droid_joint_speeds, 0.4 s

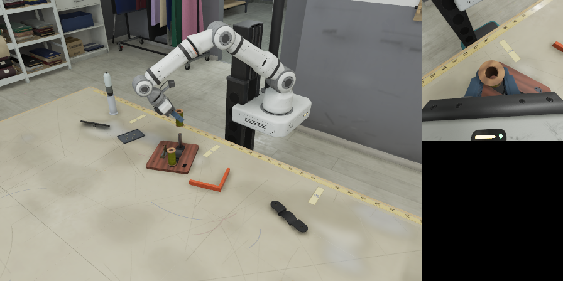R joints 117 49 73 1 99 2, -170 -465 170, 31 56 -77, 88 -48 0, 33. Torso joints 455. Base. Camera 692 -1303 844, -53 64 -55, 77 63 0

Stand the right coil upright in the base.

[0.09, 0.06, 0.05, 0.26, -0.14, 0.35, 0.99, 0.000, 0.000, 0.000, 0.000]
